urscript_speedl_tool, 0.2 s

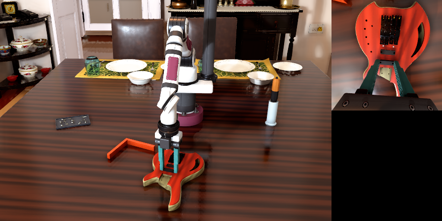R 5 669 976, 1 100 2, 94 0 -34, 38. Camera 1467, 0 42 91, 100 1 0

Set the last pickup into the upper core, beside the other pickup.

speedl(in_tool([0.000, 0.000, 0.005, 0.00, 0.00, 0.00]), a=5)
rq_move(162)
